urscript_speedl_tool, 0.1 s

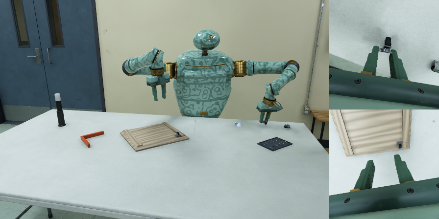R -31 335 1257, 6 99 8, 83 -10 56, 40. L 590 543 1439, -7 98 20, -99 -4 -15, 23. Base. Camera 578, -1 30 95, 100 2 0

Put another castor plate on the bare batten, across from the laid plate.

speedl(in_tool([-0.118, 0.135, 0.075, -0.72, 0.16, -0.87]), a=5) # right
rq_move(186) # right
speedl(in_tool([0.000, 0.135, -0.123, -0.45, 0.09, 0.47]), a=5) # left
rq_move(255) # left
set_base([0.000, 0.000, 0.00])
